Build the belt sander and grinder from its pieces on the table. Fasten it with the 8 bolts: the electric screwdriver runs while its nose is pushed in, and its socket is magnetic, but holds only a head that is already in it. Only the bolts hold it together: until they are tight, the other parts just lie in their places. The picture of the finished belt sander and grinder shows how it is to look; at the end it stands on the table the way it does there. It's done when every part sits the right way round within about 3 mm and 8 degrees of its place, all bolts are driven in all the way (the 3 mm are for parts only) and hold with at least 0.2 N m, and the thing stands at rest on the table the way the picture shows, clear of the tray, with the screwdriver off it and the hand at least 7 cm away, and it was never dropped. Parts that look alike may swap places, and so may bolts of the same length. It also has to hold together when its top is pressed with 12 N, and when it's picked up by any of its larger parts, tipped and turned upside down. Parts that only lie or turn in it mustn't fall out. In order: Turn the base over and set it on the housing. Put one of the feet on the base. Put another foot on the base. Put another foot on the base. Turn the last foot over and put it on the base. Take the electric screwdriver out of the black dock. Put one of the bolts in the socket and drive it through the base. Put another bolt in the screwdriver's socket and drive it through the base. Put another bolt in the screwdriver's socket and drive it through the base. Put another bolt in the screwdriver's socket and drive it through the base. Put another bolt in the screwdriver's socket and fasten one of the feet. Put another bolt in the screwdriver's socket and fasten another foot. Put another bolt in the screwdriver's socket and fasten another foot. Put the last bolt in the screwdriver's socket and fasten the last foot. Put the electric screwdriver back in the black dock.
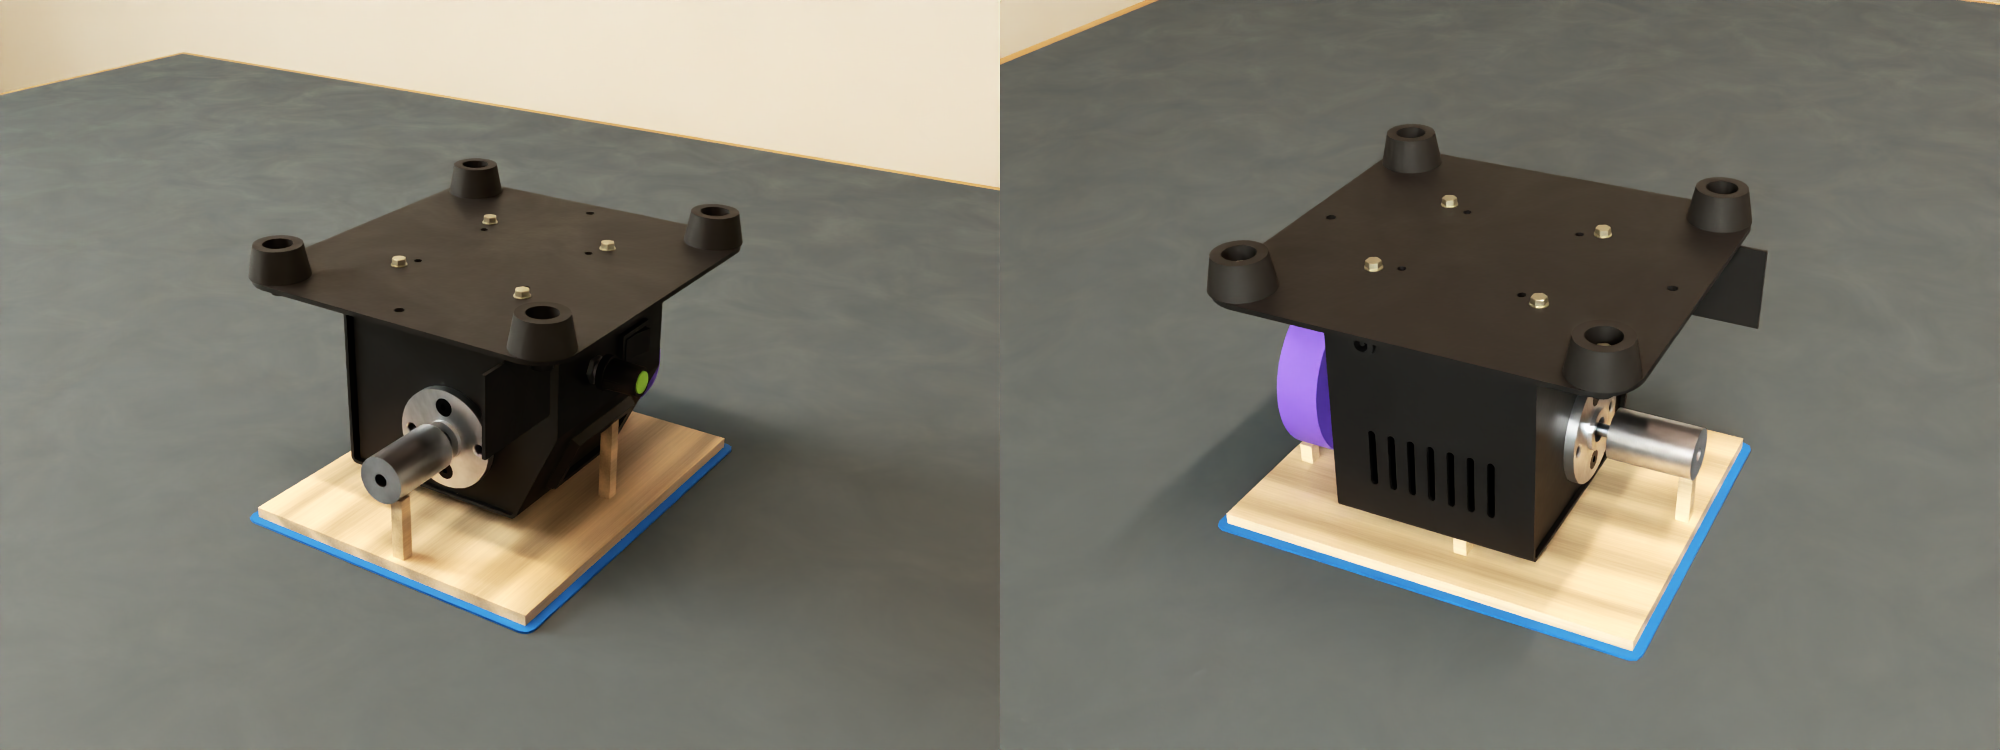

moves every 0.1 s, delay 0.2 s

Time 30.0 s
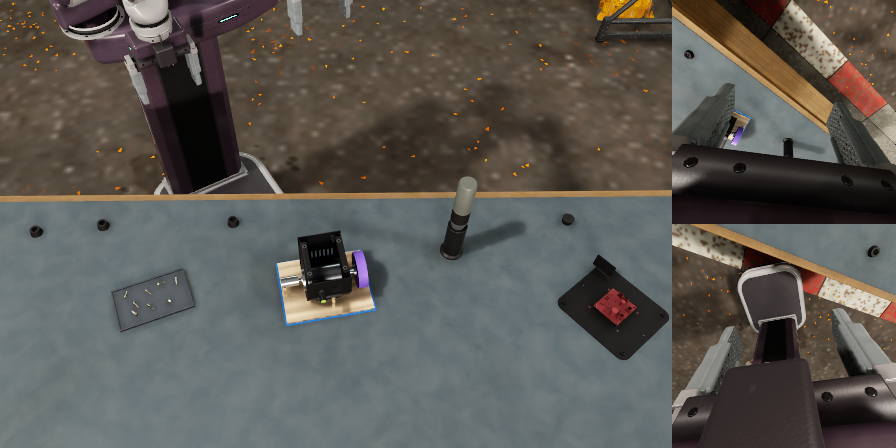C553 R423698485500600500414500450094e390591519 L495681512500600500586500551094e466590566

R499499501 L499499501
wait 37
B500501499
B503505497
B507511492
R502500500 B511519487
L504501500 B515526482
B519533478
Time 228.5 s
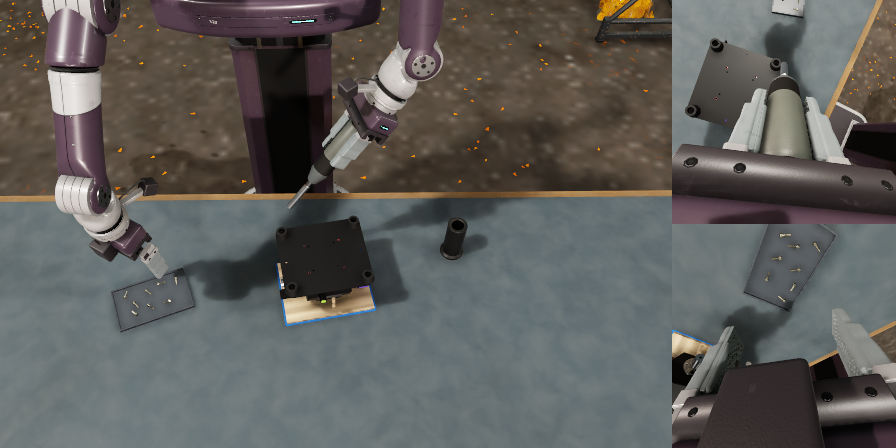C553 R412736413508599514414500551094e413627451 L498702444440577480468499595036e529591474

L490508502498500505500
L494504502
hold
hold
hold
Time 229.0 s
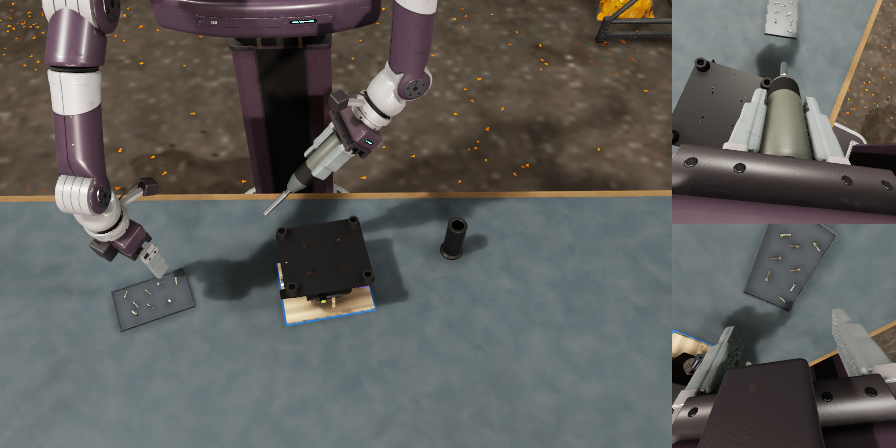C553 R412736413508599514414500551094e413627451 L491708444432570478468500595036e529600470

hold
L500498501500500501500
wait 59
R500500501499498500460
R499503501498492499460
R499506502498485498460
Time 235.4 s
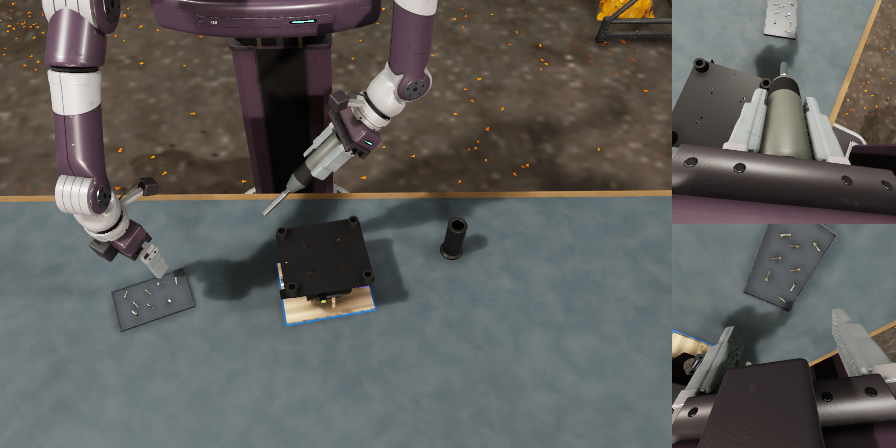C553 R412736413508599514414500551094e413627451 L491708445432570478468499595036e529600470

R499509502496477498460
R498511502495472499466
R498512502495470499500
R497512502495469499500
R497512502495469499500
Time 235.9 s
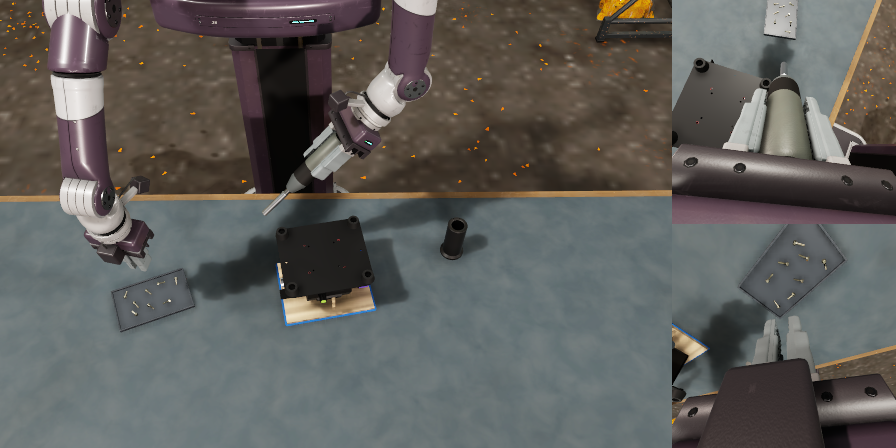C553 R412740414507599511402505519011e413629451 L491708445432570478468499595036e529600470

R498512502496469499500
R498512502496469500500
R499512502496469500500
R499512502496469500500
R498511501496470501500
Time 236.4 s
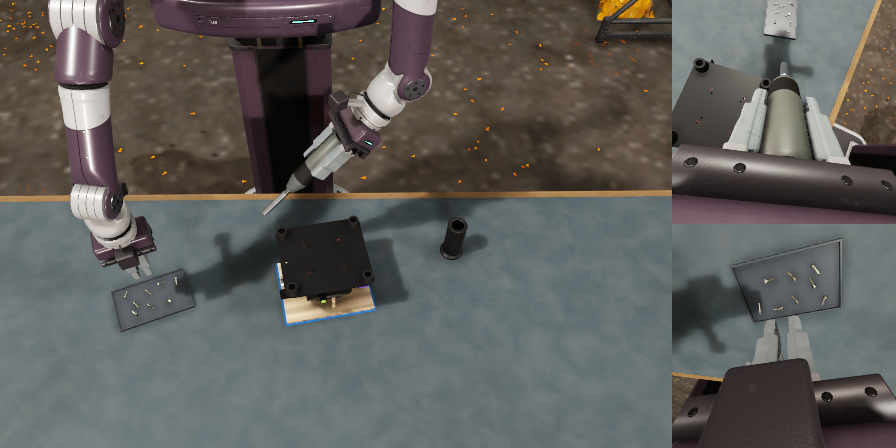C553 R410747414504600506408506461011e413633451 L491708445432570478468499595036e529600470

R498511501496472501500
R499512502497477501500
R498515503498485501500
R498518503499493500500
R499519502499498500500
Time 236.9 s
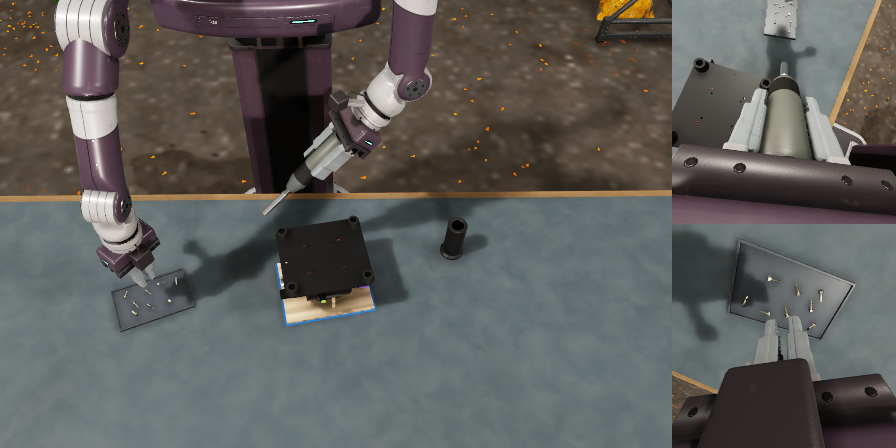C553 R409755414501600501441501419011e413638452 L491708445432570478468499595036e529600470

R500518501
R500516501
R501512501
R501505501500500500500
hold
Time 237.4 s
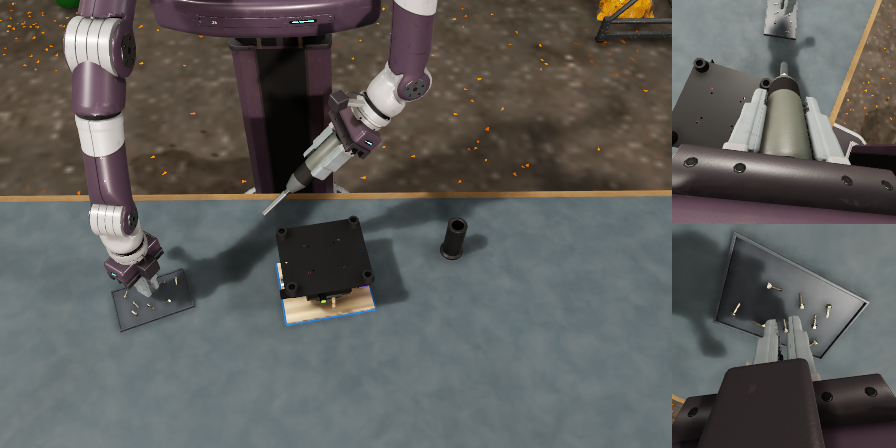C553 R409765415501600500447500415011e413648452 L491708445432570478468499595036e529600470

R500499501
hold
hold
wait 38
R500499501500500500503
R500501501
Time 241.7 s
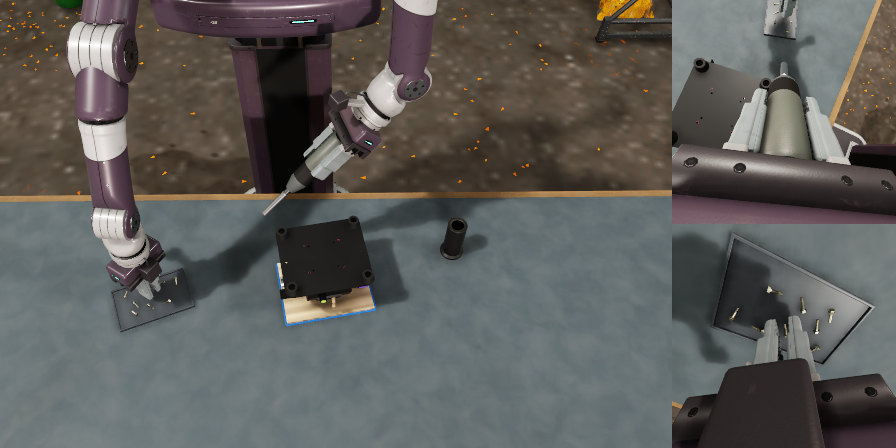C553 R409767415501600500447500415011e413650452 L491708445432570478468499595036e529600470

R500503501500501500495
R500504500
R501504500499501500500
R501503501
R500501501
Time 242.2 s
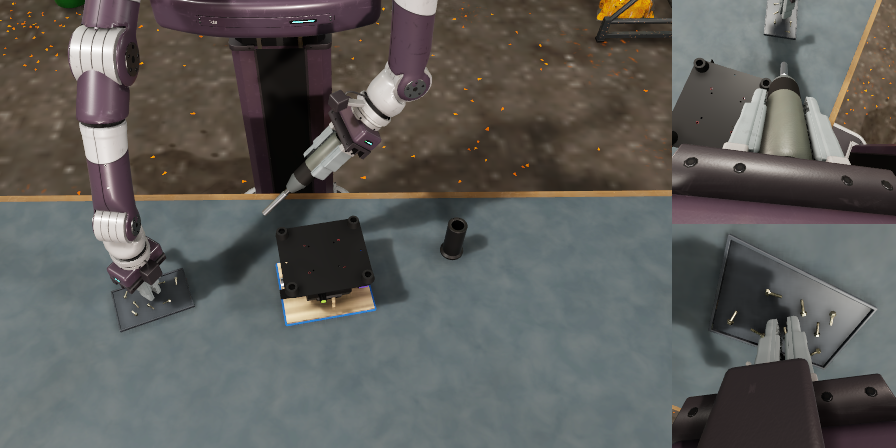C553 R409768415501600500446501416008e413652452 L491708445432570478468499595036e529600470

hold
R500500501
hold
R500500501
R500500501
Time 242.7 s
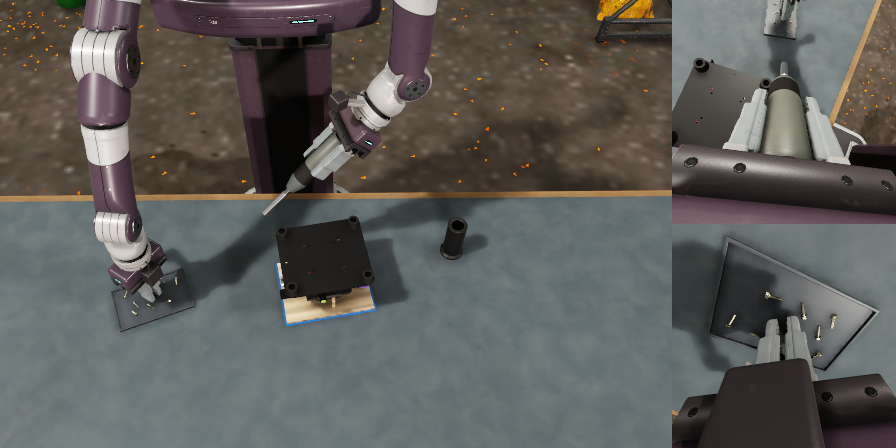C553 R409769415501600500445500416008e413653452 L491708445432570478468499595036e529600470

R500501501
hold
R500500501
R500500501
hold
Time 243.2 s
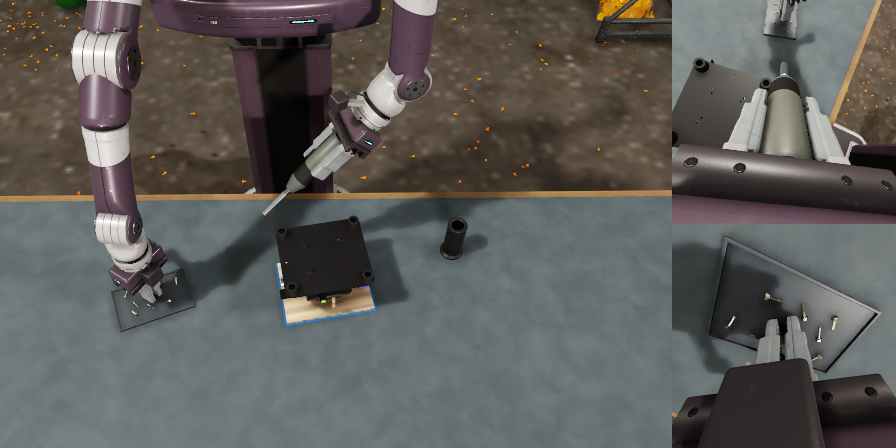C553 R409770415501600500445500416008e413654452 L491708445432570478468499595036e529600470

R500500501
R500500501
R500500501
R500501501
R500499501
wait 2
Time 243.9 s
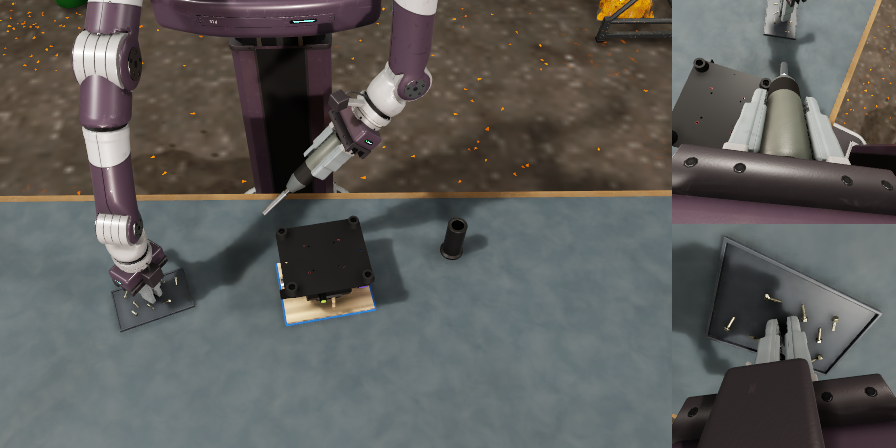C553 R409771415500600500445500416008e413654453 L491708445432570478468499595036e529600470

hold
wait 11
R500500501500500500492
hold
hold
hold
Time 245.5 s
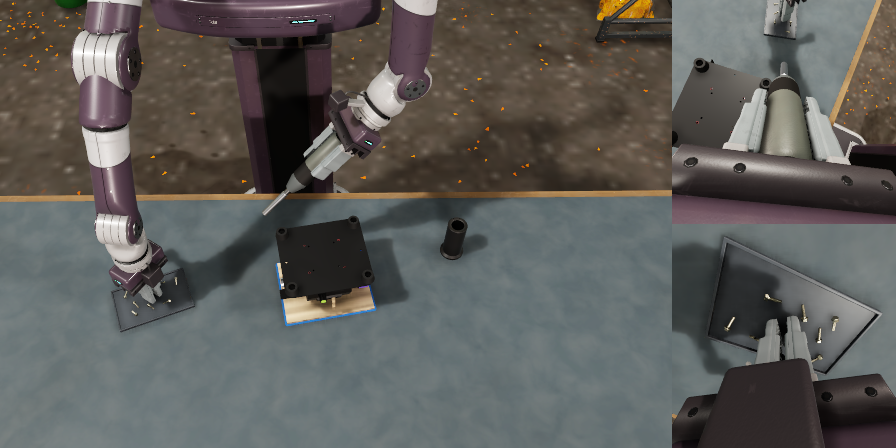C553 R409771415501600500445500416007e413654452 L491708445432570478468499595036e529600470

hold
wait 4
R500493501500501500500
R501483501
R506477503500509497500
R513478507501520494500
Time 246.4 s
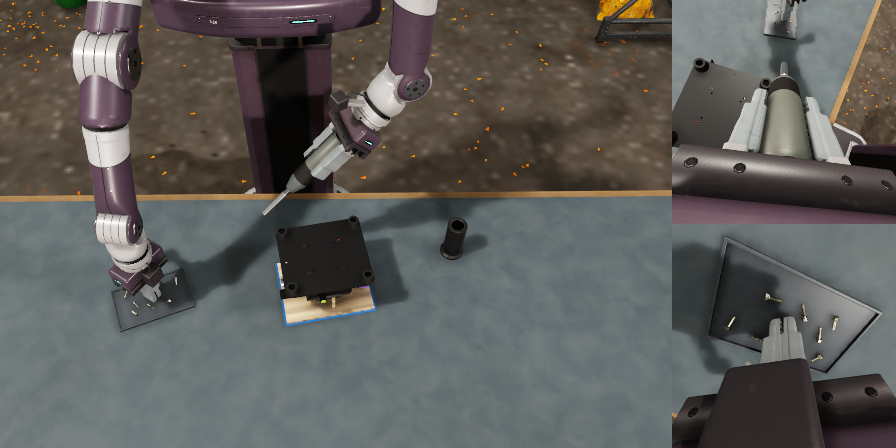C553 R409770415500600500445500416002e413653452 L491708445432570478468499595036e529600470

R517483509502528491500
R518487509503531490500
R519489510503531490500
R519490510504531490500
R519490510505531489500
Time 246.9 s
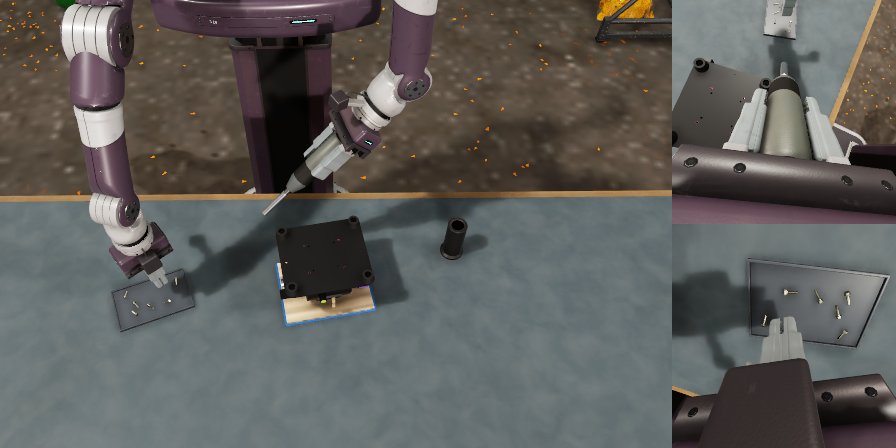C553 R416760418511599499418509443002e413642452 L491708445432570478468499595036e529600470

R519489510506530489500
R519489510507530489500
R520490510509530489500
R520490509510530489500
R520490508510529489500
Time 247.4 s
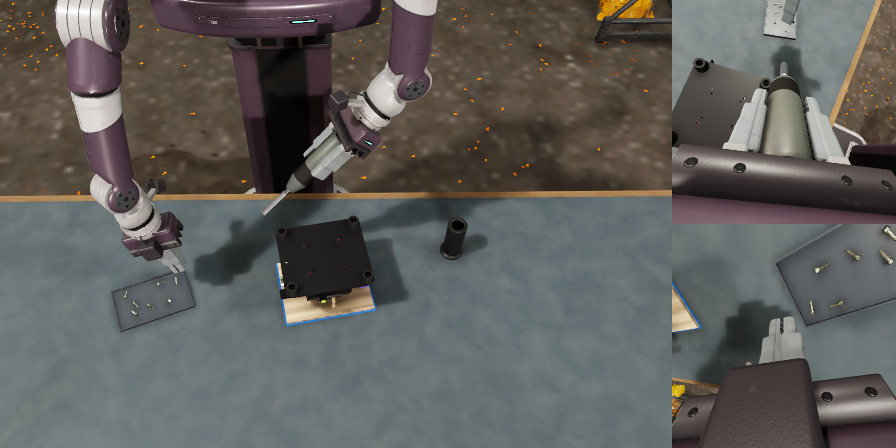C553 R426755423528596497404528498002e413636454 L491708445432570478468499595036e529600470

R520491509511529489500
R519490510512529488500
R519490510514528488500
R519489509515527489500
R519489509515526489500 L496500501
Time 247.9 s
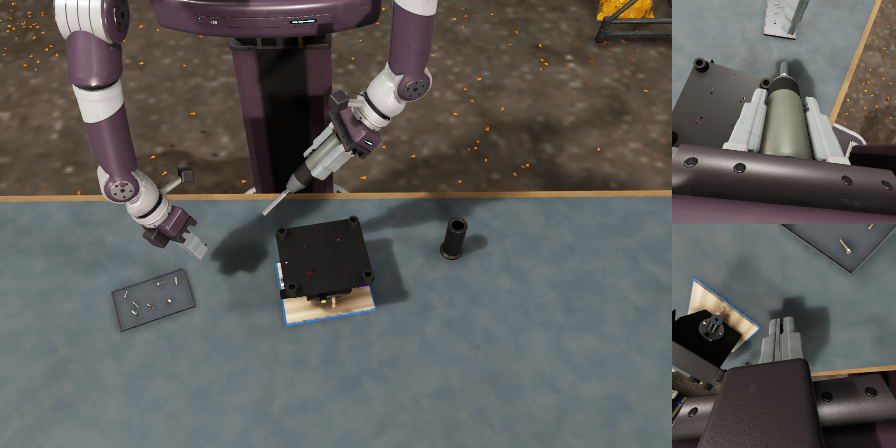C553 R437750427545589496426540554002e413634455 L491708445432570478468499595036e529600470

R519489509515525489500 L490502501
R517490508514522490500 L484504501
R513492507513519491500 L482505501
R510493506510514493500 L484504501
R507494505507510495500 L488503502
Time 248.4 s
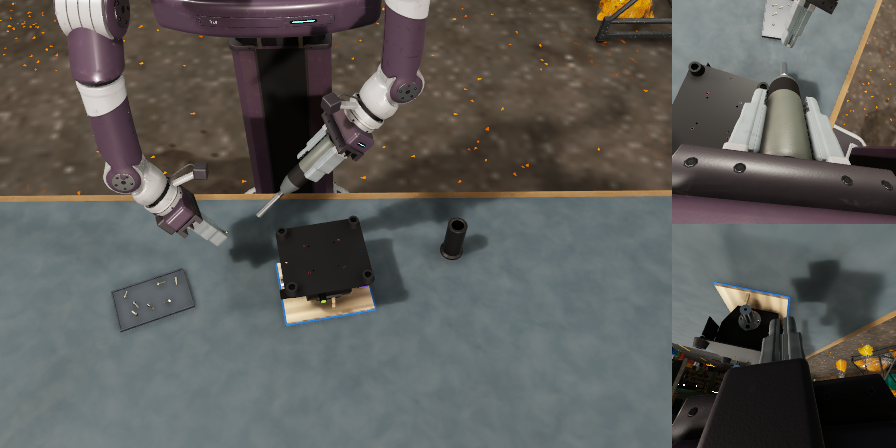C553 R447744431559580495468529590002e414632455 L487710444432570478468499595036e525601469

R505496504505506497500 L493501502
hold
hold
hold
hold
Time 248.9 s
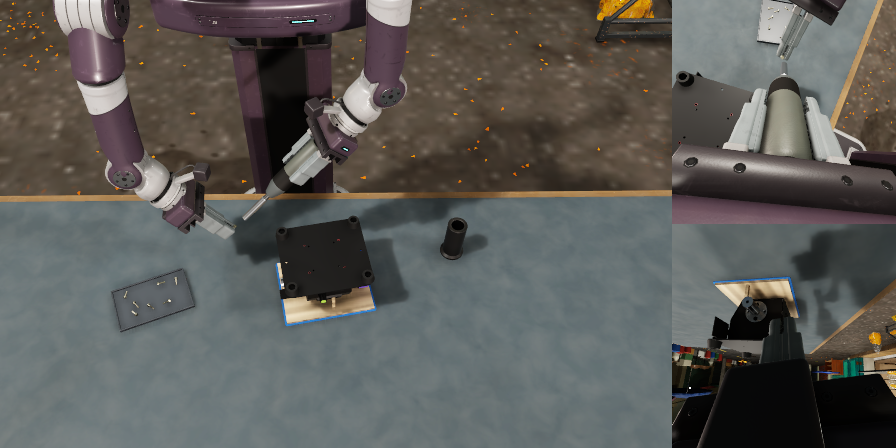C553 R450742433565576494487519597002e414632455 L481712445432570478468499595036e521603468

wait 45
L497500499
L491504496
L488506495
L491505497
L495503499
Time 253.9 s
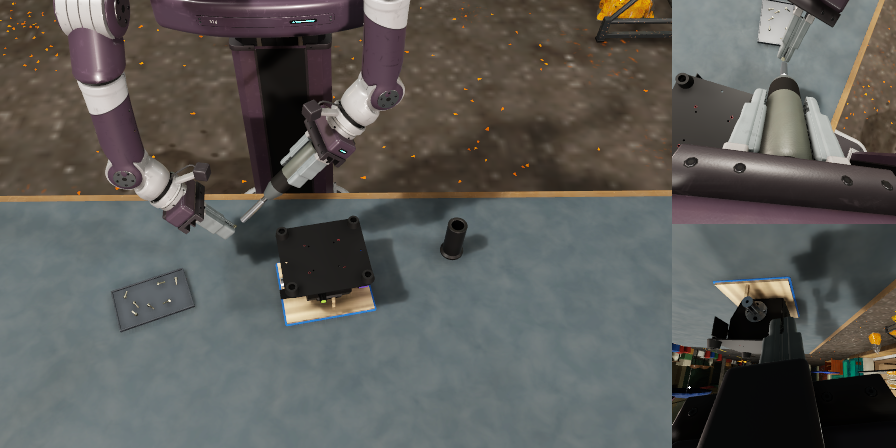C553 R450742433565576494486519597002e414632455 L480713443432570478468499595036e519605467

R500498501 L496501500
L496502500
L495503499
L495503499
hold
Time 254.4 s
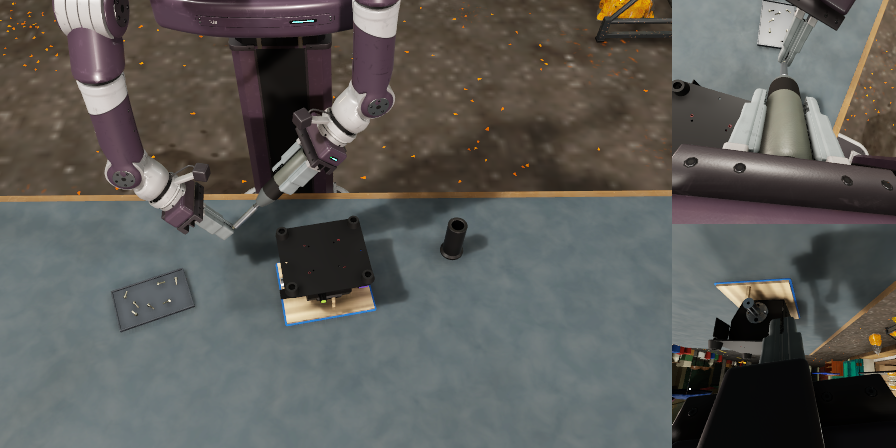C553 R450742433564576494486519597002e414631455 L476716442432570478468499595036e516607466

L498501501
L499499501
L501498502
L501498502
L501498502
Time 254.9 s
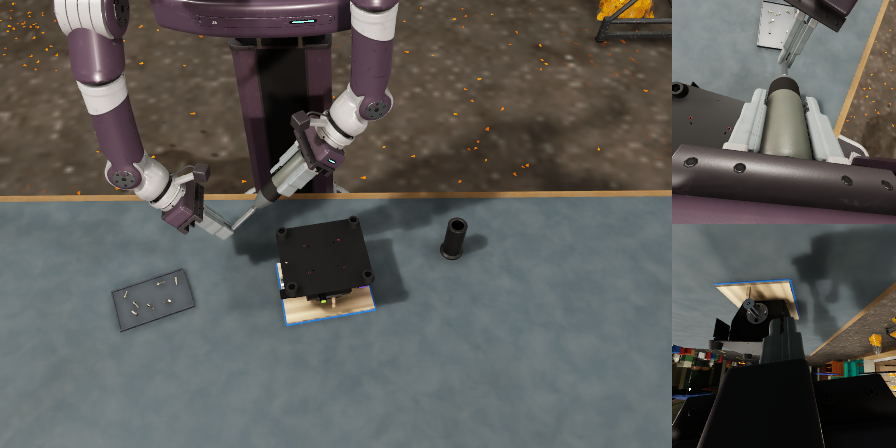C553 R450743433564576494487519597002e414632455 L476716441432570478468499595036e516607465

hold
hold
L500499501
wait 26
R501500501500500500517
hold
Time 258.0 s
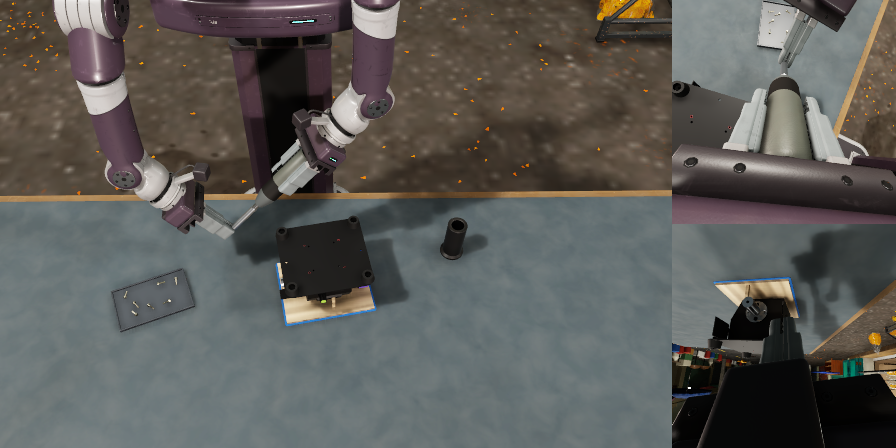C553 R450742433565576494486519597001e414631455 L476716442432569478468499595036e516607466

hold
hold
R498500501499499500500 L502497501
R492505499497496502500 L506492502
R486510496494492505500 L509486502500500499500
R483511495489484510500 L509479500502500493500
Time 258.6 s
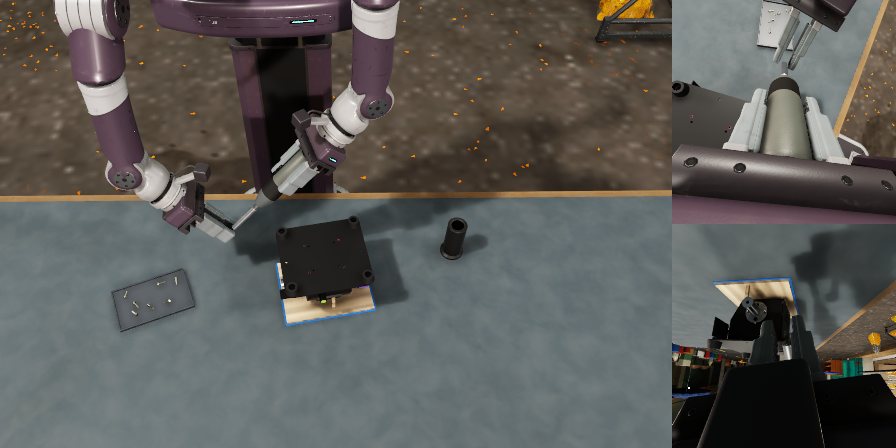C553 R450743433565576494486519597018e414632455 L476716442432570478468499595036e516607466

R482509493485478514500 L509473497505500487500
R482507493485474516500 L508468493506501482500
R482506492486474516494 L508467489507501480500
R484506492488475515500 L508474483507500480500
R485506493490476514500 L508483478506500480500
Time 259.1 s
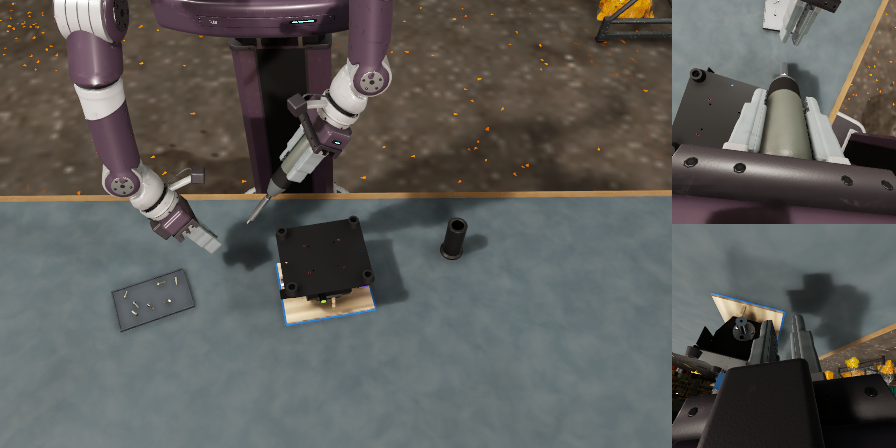C553 R441748429551586496451532581018e414633455 L481704440446582483469499595036e514591472

R485506493492476513500 L508490473505500481500
R484506493492474514500 L509496468505499481500
R483507493493471515500 L510499466505499481500
R483507493495470515500 L510499467504500482500
R483506493496471515500 L508498472502500487500
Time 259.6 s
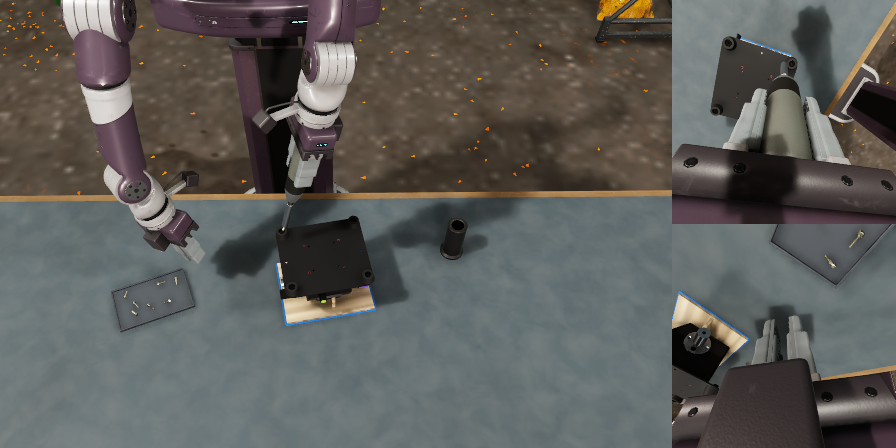C553 R432752425528596498413527542012e417633453 L486697428481598497469497595036e505584471

R483505494497472514500 L506498477500500493500
R484506495498477512500 L504499483
R485509495499485508500 L502501488
R490514496500493504500 L501504494
R495519499500498502500 L499505497
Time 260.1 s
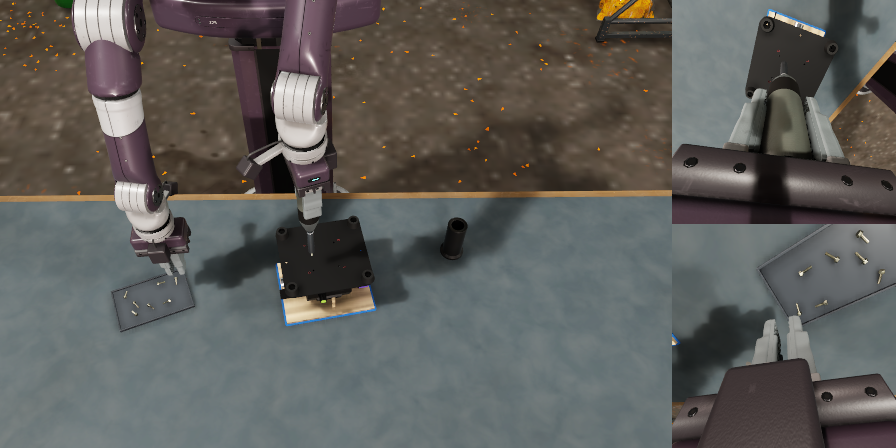C553 R423756421504600500401504491012e421635450 L491697414501600502468499595036e501593464

R499520501 L499504500
R500517501
R500511501
hold
L501498501500500499500
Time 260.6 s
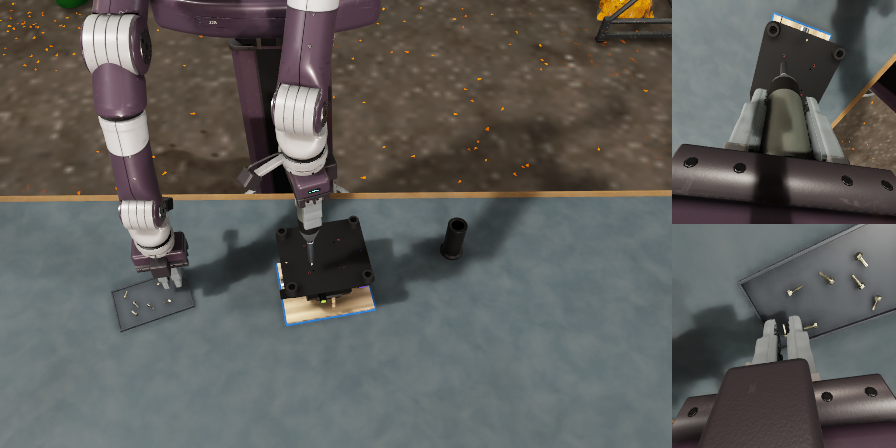C553 R420766419500600500401500484012e420646450 L490700411501600501468499595036e501596462

hold
L500498501
hold
hold
hold
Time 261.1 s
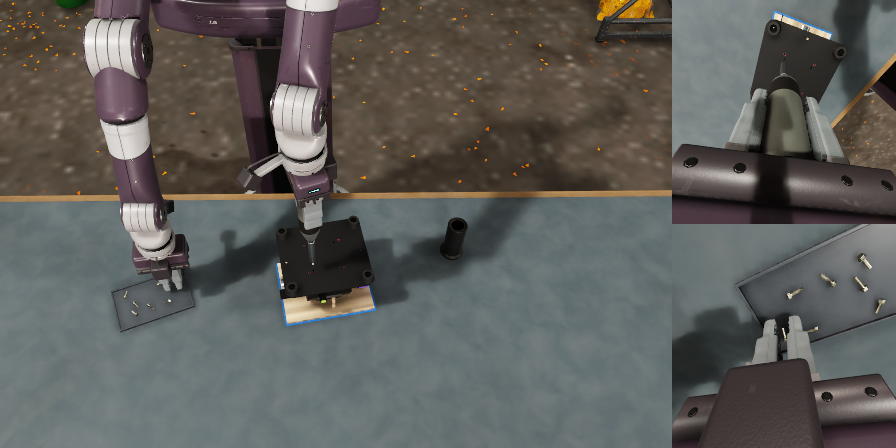C553 R420767419500600500401500484012e420647450 L490700411502600501468499595036e501596462

hold
hold
hold
hold
hold
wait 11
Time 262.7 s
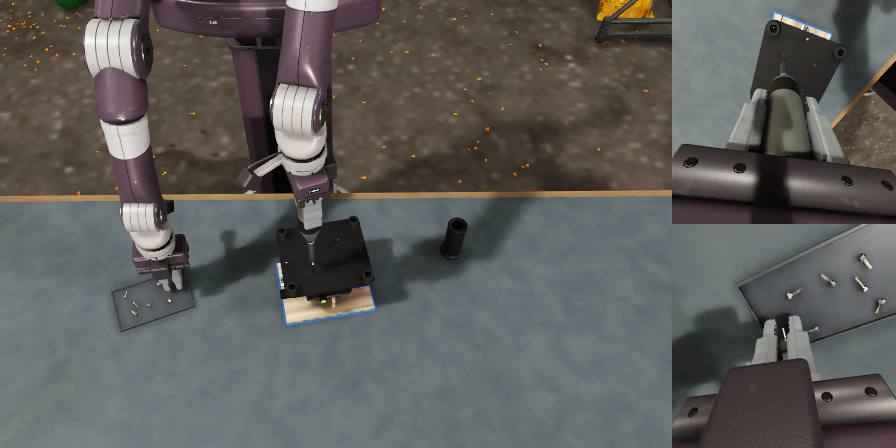C553 R420767419500600500401500484012e420647450 L490700411502600501468499595036e501596462

hold
hold
hold
hold
hold
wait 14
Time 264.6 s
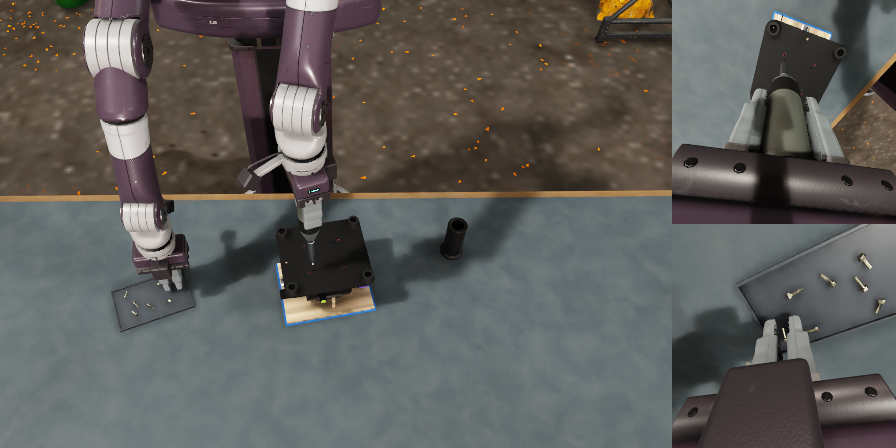C553 R420767419500600500401500484012e420647450 L490700411502600501468499595036e501596462

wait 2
L499499501
L496500500
L495500499
L497501500
L499502501
L500503501
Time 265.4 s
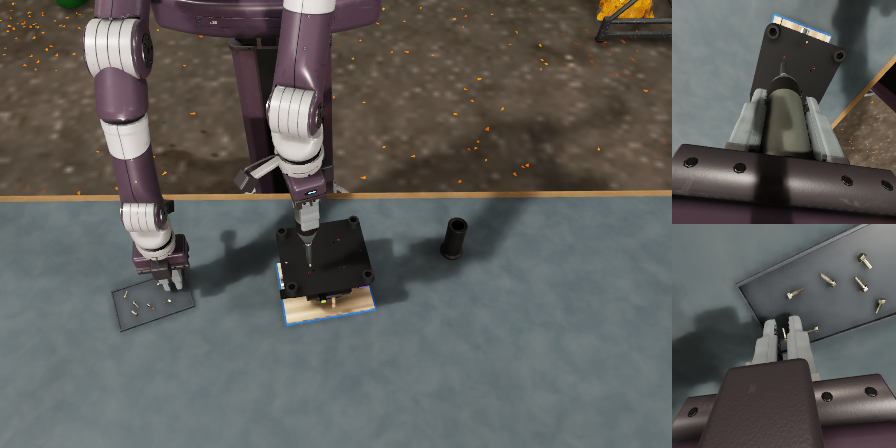C553 R420767419500600500401500484012e420647450 L489701411502600501468499595036e500597461

L501503501
L501503501
L501502502
L500502502
L500501502
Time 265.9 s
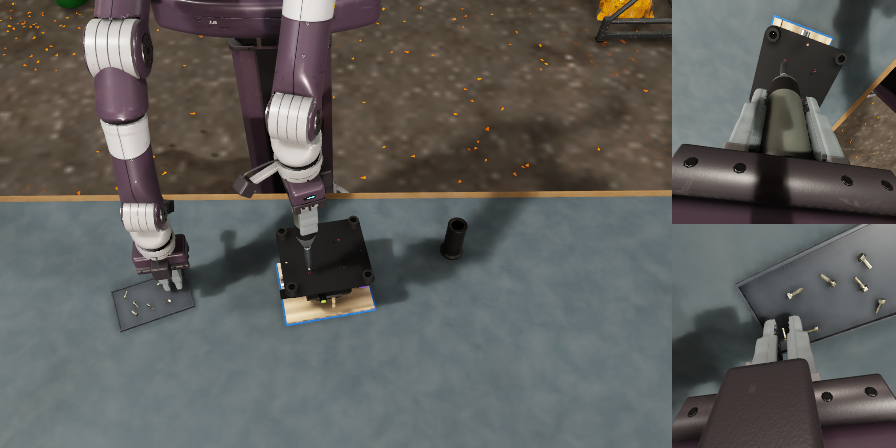C553 R420767419500600500401500484012e420647450 L489703411502600501468499595036e500599460

L501501502
L501501501
L500500501
L500500501
L500501501
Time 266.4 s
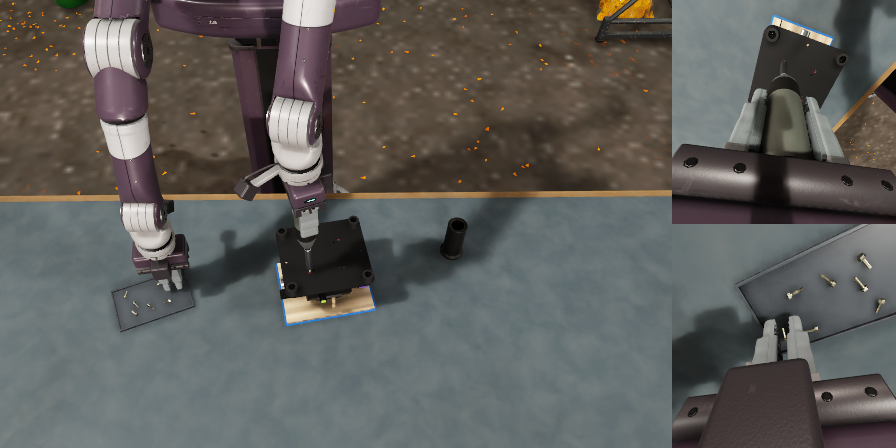C553 R420767419500600500401500484012e420647450 L489705411502600501468499595036e500600460

hold
L500500501
L500500501
L500500501
hold
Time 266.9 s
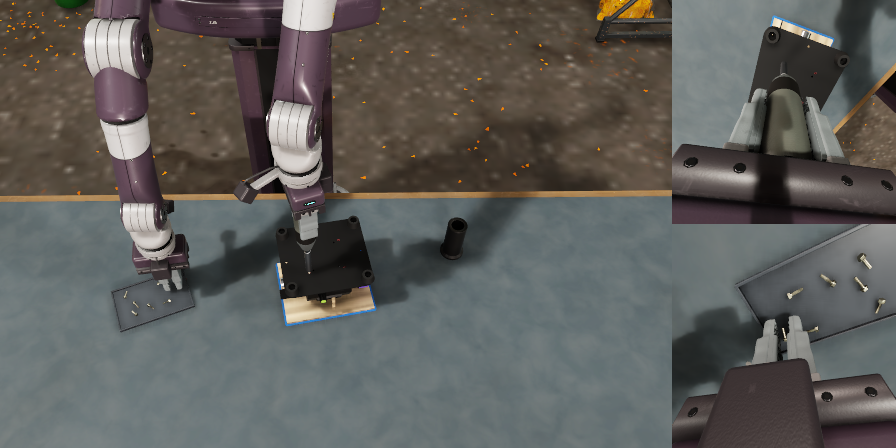C553 R420767419500600500401500484012e420647450 L489706411502600501468499595036e499601459

L500499501
hold
hold
hold
hold
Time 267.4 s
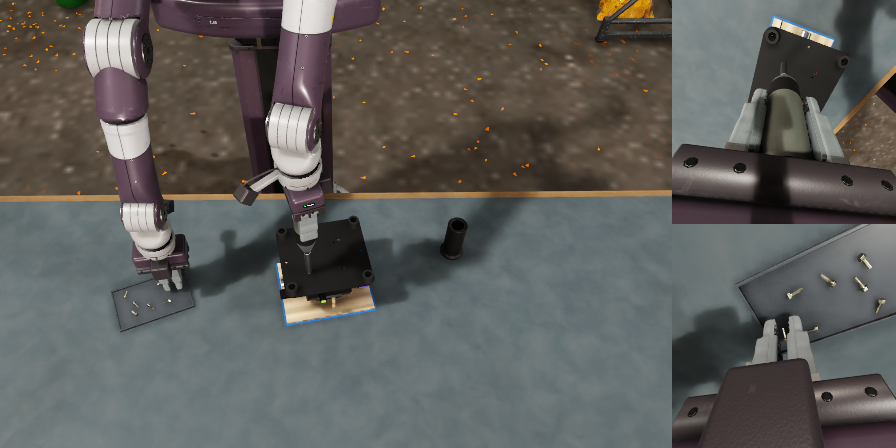C553 R420767419500600500401500484012e420647450 L489707411502600501468499595036e499601459

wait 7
L501500502
L501503502
L500504501
L500504501
hold
hold
L501502502
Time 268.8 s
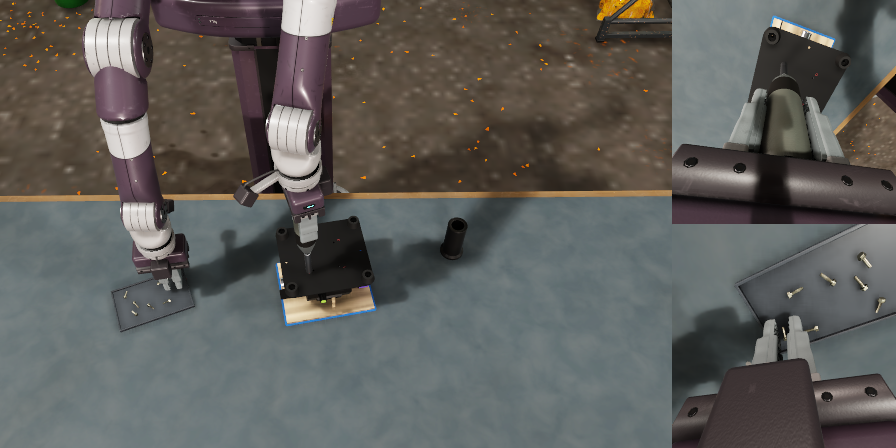C553 R420767419500600500401500484012e420647450 L489708411502600501468499595036e499602458

hold
hold
L500503501
L500503501
hold
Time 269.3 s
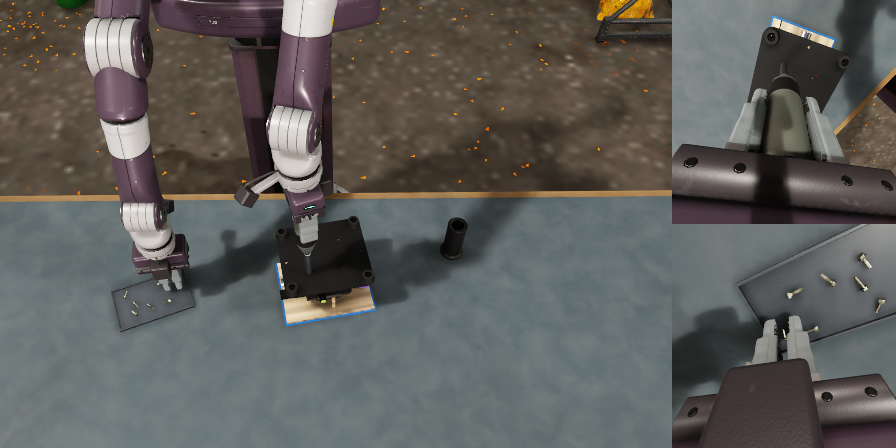C553 R420767419500600500401500484012e420647450 L489709411502600501468499595036e499602458

hold
L501503502
hold
hold
L500502502499501501500
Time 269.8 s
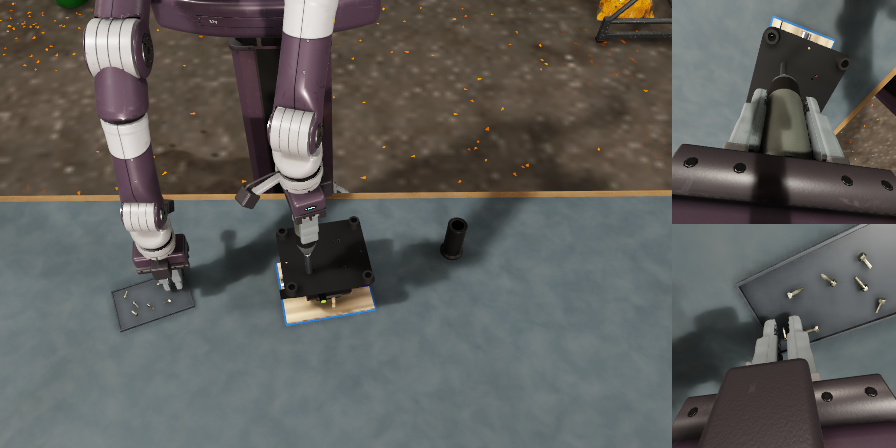C553 R420767419500600500401500484012e420647450 L489709411501600502467499594036e499603458

L501503502
hold
hold
hold
hold
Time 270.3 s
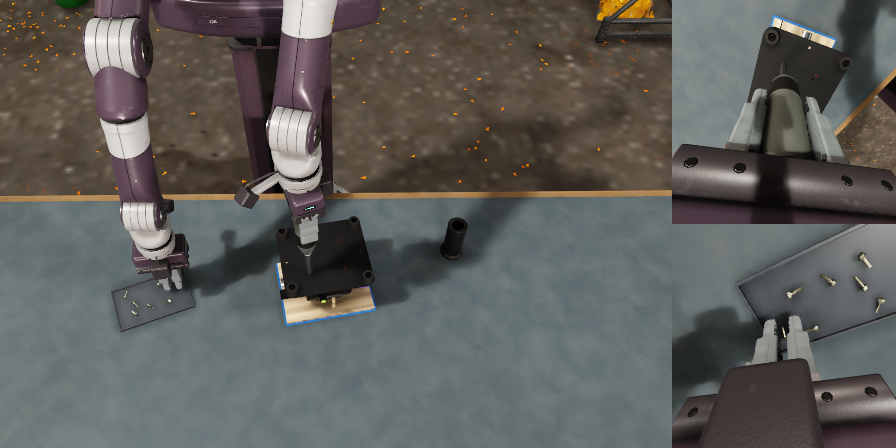C553 R420767419500600500401500484012e420647450 L489709411502600501468499595036e499603458

hold
hold
hold
hold
hold
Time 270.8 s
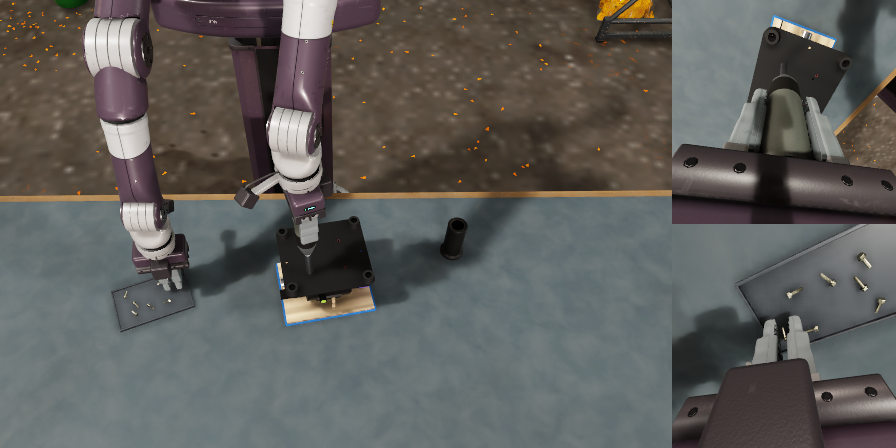C553 R420767419500600500401500484012e420647450 L489709411502600501468499595036e499603458

hold
hold
hold
hold
hold
